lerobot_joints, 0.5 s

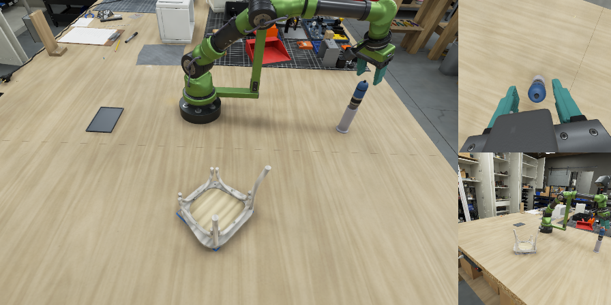R joints -55 42 42 59 -38 80 -55, 80 577 237, -19 33 -93, 86 51 0, 56. Camera 835 110 656, -68 1 -73, -2 100 3
{"j1.pos": -55.3, "j2.pos": 42.5, "j3.pos": 42.1, "j4.pos": 59.4, "j5.pos": -38.1, "j6.pos": 79.9, "j7.pos": -55.1, "grip.pos": 60}

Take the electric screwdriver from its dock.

{"j1.pos": -52.3, "j2.pos": 43.3, "j3.pos": 43.2, "j4.pos": 67.6, "j5.pos": -34.8, "j6.pos": 68.5, "j7.pos": -51.4, "grip.pos": 60}
